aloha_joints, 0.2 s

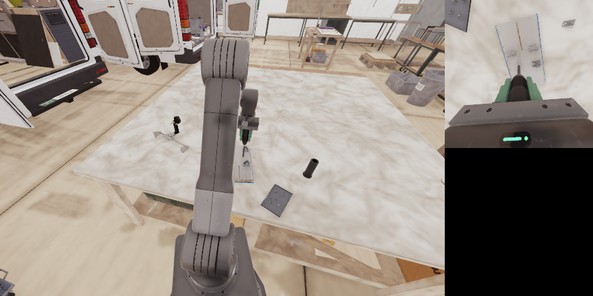R joints 16 44 75 0 62 2, 568 -218 173, -2 0 -100, 31 95 -1, 32. Torso joints 449. Base. Camera -86 -12 736, 73 -10 -68, -13 -99 0
[0.286, 0.760, 1.314, -0.001, 1.084, 0.036, 0.29, 0.449, 0.000, 0.000, 0.000]

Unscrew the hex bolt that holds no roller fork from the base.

[0.287, 0.760, 1.309, 0.009, 1.085, 0.517, 0.00, 0.449, 0.000, 0.000, 0.000]
